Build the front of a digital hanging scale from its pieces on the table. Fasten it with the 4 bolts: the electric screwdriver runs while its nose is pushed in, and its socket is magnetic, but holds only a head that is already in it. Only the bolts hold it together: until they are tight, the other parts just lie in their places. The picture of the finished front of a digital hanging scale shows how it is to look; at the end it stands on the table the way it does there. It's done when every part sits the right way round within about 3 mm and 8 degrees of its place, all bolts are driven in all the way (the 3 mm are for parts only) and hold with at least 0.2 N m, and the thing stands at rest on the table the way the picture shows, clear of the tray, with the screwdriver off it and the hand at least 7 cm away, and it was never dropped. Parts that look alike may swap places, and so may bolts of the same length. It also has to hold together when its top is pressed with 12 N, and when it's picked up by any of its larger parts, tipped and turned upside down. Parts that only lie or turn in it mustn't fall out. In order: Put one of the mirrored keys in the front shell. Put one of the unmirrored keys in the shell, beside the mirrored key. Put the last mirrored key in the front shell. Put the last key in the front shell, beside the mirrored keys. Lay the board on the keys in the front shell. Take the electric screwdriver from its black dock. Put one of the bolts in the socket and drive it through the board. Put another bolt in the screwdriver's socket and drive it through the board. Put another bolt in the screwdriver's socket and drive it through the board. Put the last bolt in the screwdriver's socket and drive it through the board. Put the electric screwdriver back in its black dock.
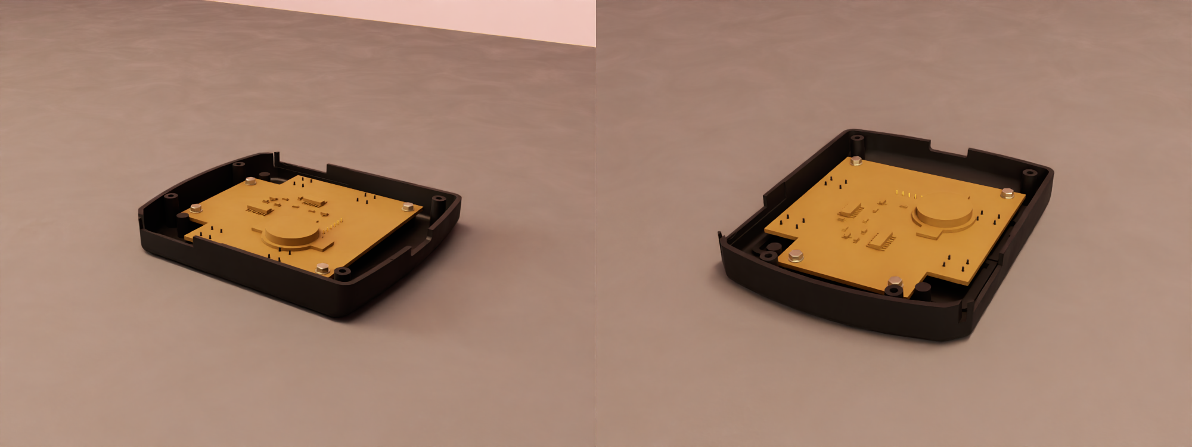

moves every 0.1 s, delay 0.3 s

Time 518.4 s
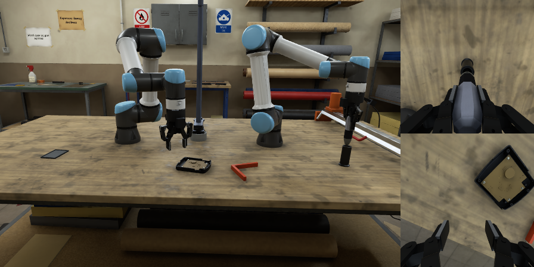C516 R477587513501600501588499547060 L672574552502600499497499400031

L500503500
L500503500
L500503499
L500503499
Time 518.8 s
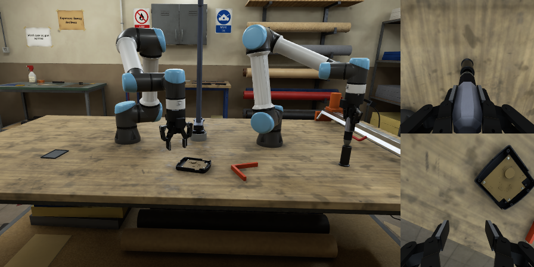C516 R477587513501600501588499547060 L672576552501600499497500400031

L500503500
L500502500
hold
hold
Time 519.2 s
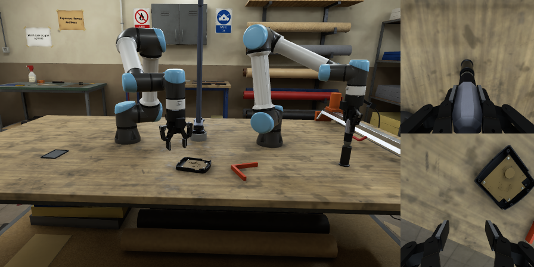C516 R477587513501600501588499547060 L672578552502600500497500400031

L499500500
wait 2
L499501500500500501515
L499501500500500501507
hold
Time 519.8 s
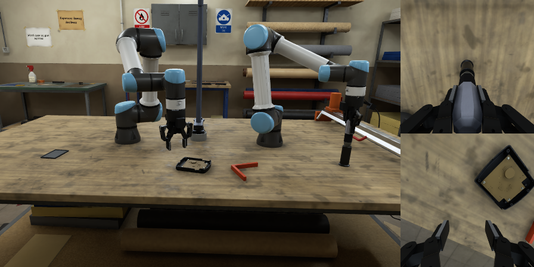C516 R477587513501600501588499547060 L672578552502600499497500400031

hold
hold
hold
hold
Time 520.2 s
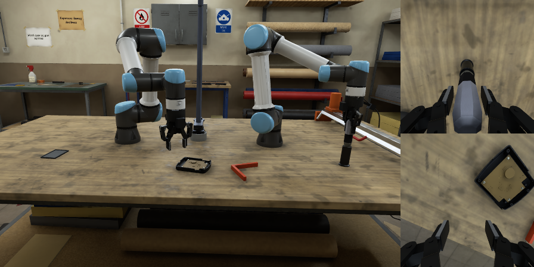C516 R477587513501600501588499547060 L672579552501600499497500400047

hold
L500500500500500500511
hold
hold
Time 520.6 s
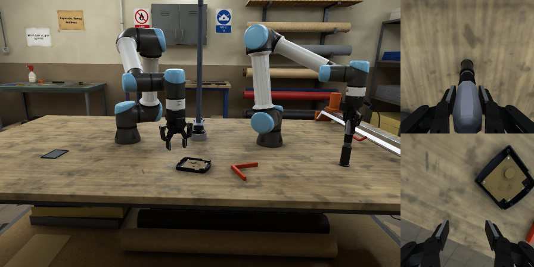C516 R477587513501600501588499547060 L672579552501600499497499400039

hold
L500495500500500500503
L500485501
L500475502500500500505
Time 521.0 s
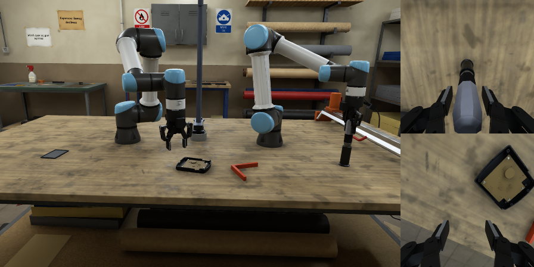C516 R477587513501600501588499547060 L672579552501600499497499400050

L500468501
L499467500500500500504
L499469499
L500475499
